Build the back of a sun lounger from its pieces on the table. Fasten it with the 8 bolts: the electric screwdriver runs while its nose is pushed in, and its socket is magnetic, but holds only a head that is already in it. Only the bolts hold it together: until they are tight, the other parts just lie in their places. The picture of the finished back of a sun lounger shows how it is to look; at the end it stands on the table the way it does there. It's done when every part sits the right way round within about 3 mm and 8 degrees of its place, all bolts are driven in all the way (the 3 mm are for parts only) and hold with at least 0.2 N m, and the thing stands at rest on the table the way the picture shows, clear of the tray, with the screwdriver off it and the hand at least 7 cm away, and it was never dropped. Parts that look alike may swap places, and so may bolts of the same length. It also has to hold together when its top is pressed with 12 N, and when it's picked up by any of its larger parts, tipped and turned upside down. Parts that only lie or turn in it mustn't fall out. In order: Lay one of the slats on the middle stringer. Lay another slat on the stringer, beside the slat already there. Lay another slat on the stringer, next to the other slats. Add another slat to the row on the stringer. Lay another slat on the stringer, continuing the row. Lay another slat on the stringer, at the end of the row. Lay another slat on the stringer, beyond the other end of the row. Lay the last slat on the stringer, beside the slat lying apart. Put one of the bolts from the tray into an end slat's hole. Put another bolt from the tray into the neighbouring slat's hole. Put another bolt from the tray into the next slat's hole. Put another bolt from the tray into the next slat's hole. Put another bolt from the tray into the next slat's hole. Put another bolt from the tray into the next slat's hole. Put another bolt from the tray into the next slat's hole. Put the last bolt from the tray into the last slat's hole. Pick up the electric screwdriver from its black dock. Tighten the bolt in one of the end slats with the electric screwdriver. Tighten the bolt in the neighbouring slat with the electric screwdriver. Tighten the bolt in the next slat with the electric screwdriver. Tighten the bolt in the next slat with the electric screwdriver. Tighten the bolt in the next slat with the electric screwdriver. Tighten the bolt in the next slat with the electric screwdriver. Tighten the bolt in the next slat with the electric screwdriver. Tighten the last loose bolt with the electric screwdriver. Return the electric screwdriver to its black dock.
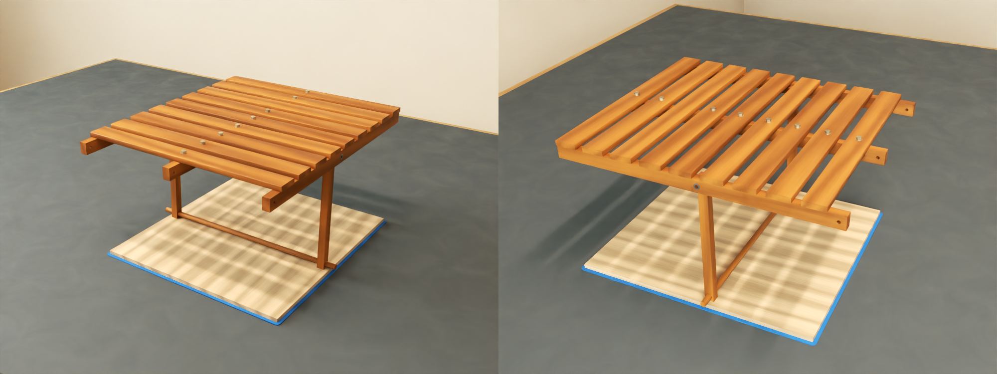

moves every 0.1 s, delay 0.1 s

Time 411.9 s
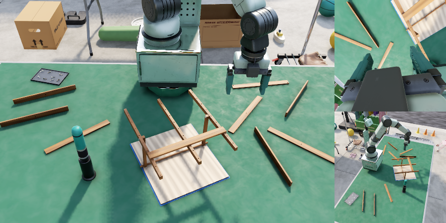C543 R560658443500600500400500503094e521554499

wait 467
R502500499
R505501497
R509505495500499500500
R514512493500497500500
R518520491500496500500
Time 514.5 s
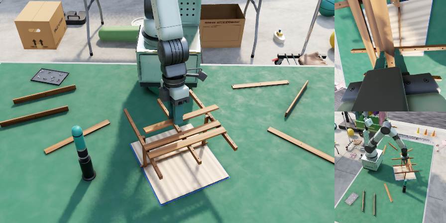C543 R505678429505598483456517588023e488556488

R496507498
hold
hold
R500500500
hold
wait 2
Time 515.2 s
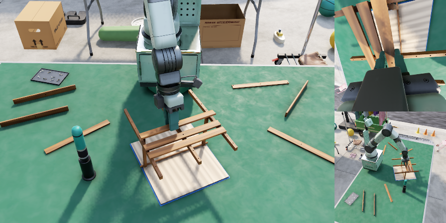C543 R503681428507599485459517590023e486559485

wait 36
R500502499
R500503499
R499505499
R499505500
R499505500
R500504501
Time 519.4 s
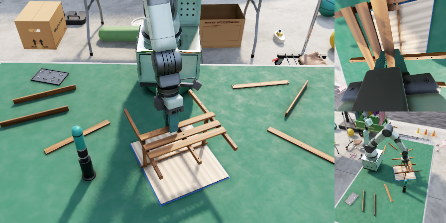C543 R502683428507599485459517590023e486560484

R500503500
R500502500500500500514
R500501500500500500507
R500500500
hold
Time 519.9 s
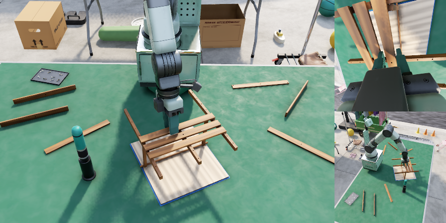C543 R502684428507599485459516590030e486561483

hold
hold
R500500499
R501501498
hold
R501500499
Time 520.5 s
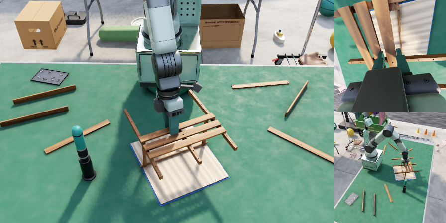C543 R503685427507599485459517590030e486561483

R501500498
R501500498
hold
R500500499
hold
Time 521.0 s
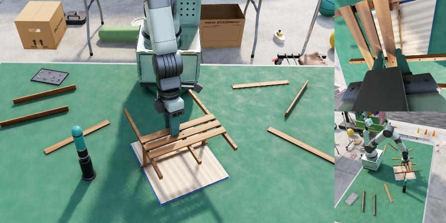C543 R503685427507599485459516590030e486561482

hold
R499500500
hold
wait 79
R500499500
R501495500
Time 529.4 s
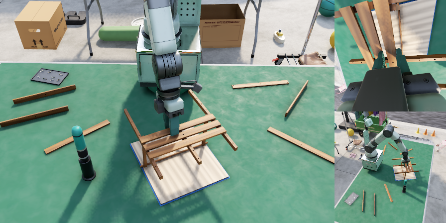C543 R503685427507599485459516590030e486561482

R499489501
R493483503
R485479506501500500500e486489517
R476479509
R467482510501500500508
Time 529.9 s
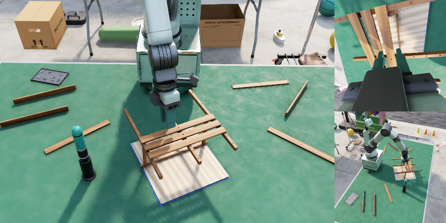C543 R499677428507599486459516590030e483558487

R457488512501501501500
R451496514502501501500
R447503515
R446508514502500501500
R446511514502501501500
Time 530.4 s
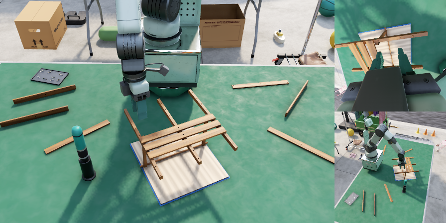C543 R474674435506599488460514590038e472554496

R447513514e470509504
R447516515501501501500
R447518516502501501500
R448517516
R447516517502500501500
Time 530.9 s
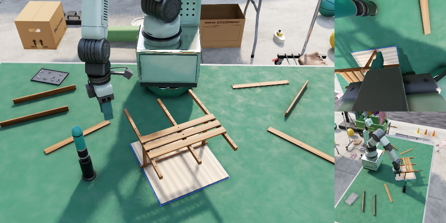C543 R446682443504599491461510591038e457559498

R449516519
R450517520502501501500e470516509
R453517520
R453516521501501501500
R453514521501500501500
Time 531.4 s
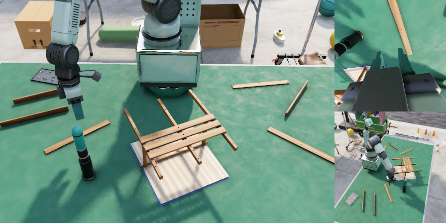C543 R418691454503600493462507592038e439569503

R450514521502501501500
R449515520502501501500
R450516520
R452516522501500501500
R453517524502501501500e476524514
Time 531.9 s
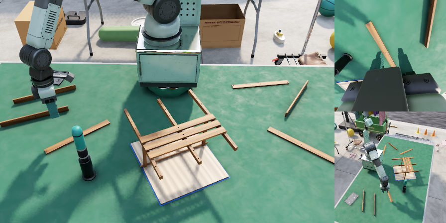C543 R394698463502600496462505592038e428577507

R456517525502501502500
R457518528
R458519527501500501500
R460520525
R465520522501501501500
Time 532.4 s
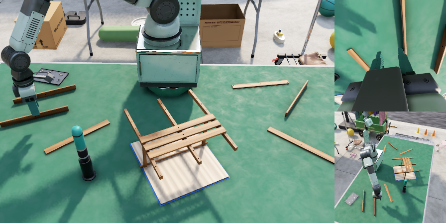C543 R369709478501600499463501593038e414594516

R473517517501501501500
R481513512
R489508506
R495504503
R499501501
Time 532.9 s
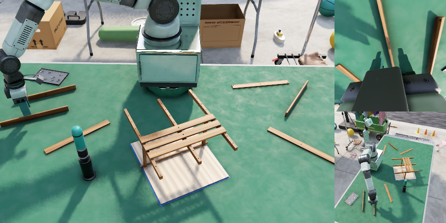C543 R360715484500600500464500593038e410602518

hold
hold
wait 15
R500502500
R499505500
R499510501
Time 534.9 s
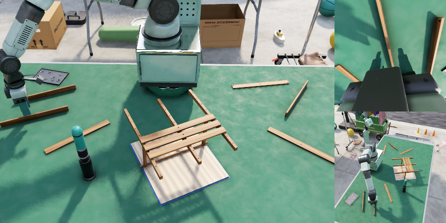C543 R360715484500600500464500593038e410602518

R499513502
R499513503
R499511504
R499507505
R498504507
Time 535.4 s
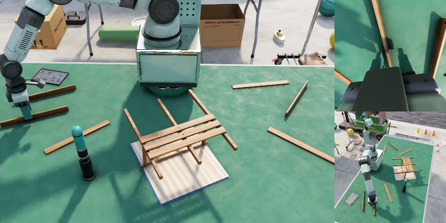C543 R359721485500600500464500593038e409606518

R498502507
R498501507
R498501505
R499501503
R501502499
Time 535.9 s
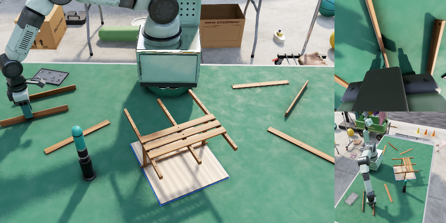C543 R358722488500600500464500593038e408607520

R502502497
R501503496
R501505496
R500506497
R499505498
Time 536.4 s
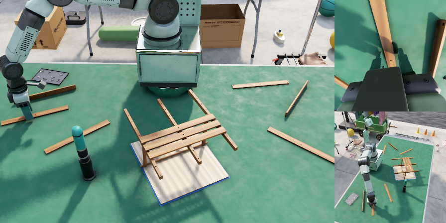C543 R359724487500600500464500593038e408609519

R499503499
R500503499
hold
R501501500500499500462
hold
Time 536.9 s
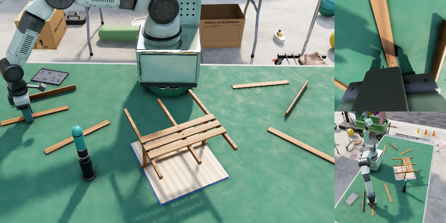C543 R359726486500600500464500593038e408610518

R500500500500500500500
hold
hold
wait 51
R500499500
R500496500
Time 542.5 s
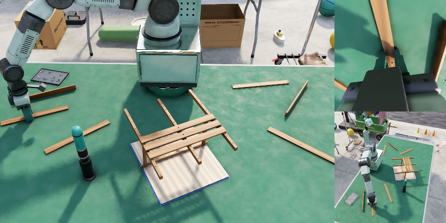C543 R359726486500600500463500593023e408610518

R501492499499499499500e499496507
R502486499497498498500
R501481500494496497500
R501475499490493496500
R501473500488492494500
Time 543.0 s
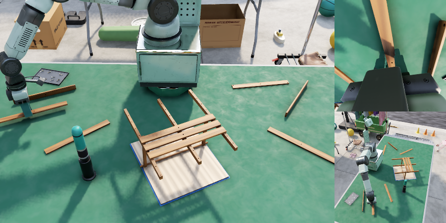C543 R359719486503600494459507591023e408606523

R500474499486491494500
R500477499485490494500
R502478498484490494500
R503478496483490494500
R504478494483491495500
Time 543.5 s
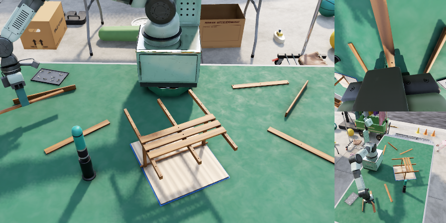C543 R360706485516594470447534577023e406605540

R504478494484491496500
R504476493483491496500
R505477492483491496500
R506479492483492497500
R507480491482493498500
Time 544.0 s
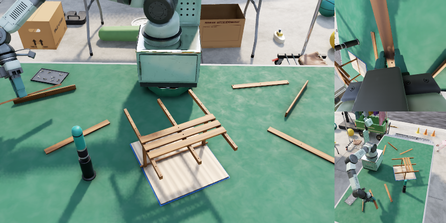C543 R362694482530580447439558554023e405610553

R507482491482493498500e500519519
R508483490482493498500
R509483490482493498500
R510482489482494499500
R510484490484495499500
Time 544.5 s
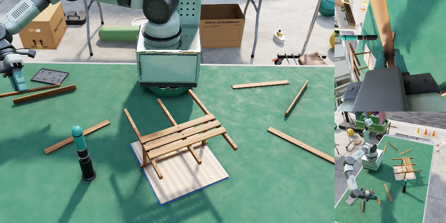C543 R367684476541556428436574521023e405621562

R510486489486496499500
R507489491490497500500
R505493494495498500500
R503496497498499500500
hold
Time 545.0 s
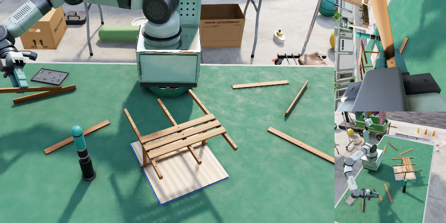C543 R371679472545545422436576507023e406625564

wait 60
R501498499
R505495497
R512492495502501500500
R520490491505503501500
R528488487509504502500
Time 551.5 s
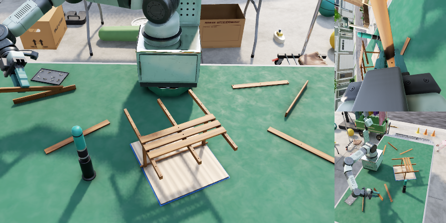C543 R373677471544545422436576508023e406622566

R536486484512505503500
R543486483514505504500
R548488483516505504500e517441488
R548491485517505504500
R546493484517505504500
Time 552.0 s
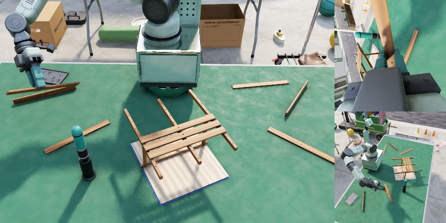C543 R396670462533566433433567532023e415590562

R545496484517505504500
R548498485517505504500
R550500488518506505500
R548501489517507505500
R547500489517507504500
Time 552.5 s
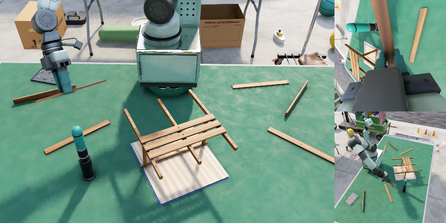C543 R418669456522584451433549555023e428568543

R545500490517507503500
R547501489517507503500
R548502488515507503500
R549503489513507502500
R553504490511507501500
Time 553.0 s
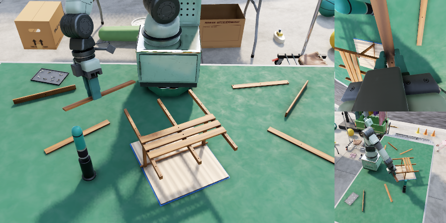C543 R442669450511596476439526575023e452553517

R553505491507506500500e528497477
R552505489504506500500
R552506488502507500500
R550508488501507500500
R548510488500506500500
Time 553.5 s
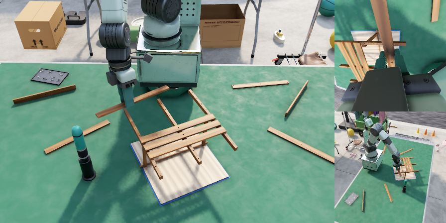C543 R470672444508599486448516584023e469551504

R547512488500506500500
R545514487500506499500
R537513486500505499500
R529512487500503500500
R519510491
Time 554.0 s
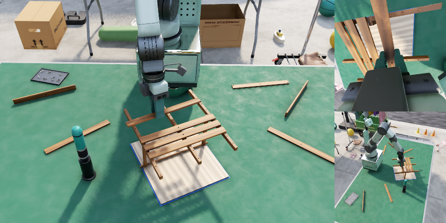C543 R493678438507599486458515589023e482554493

R511508496
R505504498
hold
R500500500
hold
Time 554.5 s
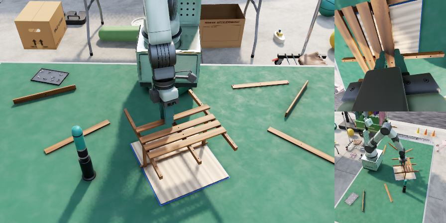C543 R499682436506599486459516590023e486556489

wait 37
R500501500500501500500
R500502500
R500503500
R500504500
R500504500
